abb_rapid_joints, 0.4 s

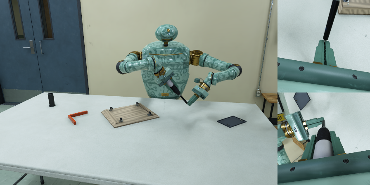R joints 101 15 -73 68 -96 94 9, 582 37 208, -17 62 -76, 20 -74 -65, 31. L joints 85 54 -77 105 -96 60 -49, 555 137 100, 19 -67 -72, -96 -27 -1, 2. Torso joints 202. Base. Camera 1825 -62 578, -95 -9 -30, -9 100 -2
T_ROB_R: MoveAbsJ [101.0,15.0,-73.4,68.2,-95.8,94.2,8.8], vmax, fine, tool0;
T_ROB_R: g_MoveTo 31.0;
T_ROB_L: MoveAbsJ [85.3,53.9,-76.9,105.1,-96.0,59.9,-48.6], vmax, fine, tool0;
T_ROB_L: g_MoveTo 1.5;
Set_torso [201.8];
Set_base [0.0,0.0,0.0];

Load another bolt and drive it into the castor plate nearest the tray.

T_ROB_R: MoveAbsJ [100.4,14.7,-73.4,68.5,-96.0,93.3,9.3], vmax, fine, tool0;
T_ROB_R: g_MoveTo 0.8;
T_ROB_L: MoveAbsJ [85.2,53.9,-76.8,105.1,-95.9,59.8,-48.6], vmax, fine, tool0;
T_ROB_L: g_MoveTo 0.1;
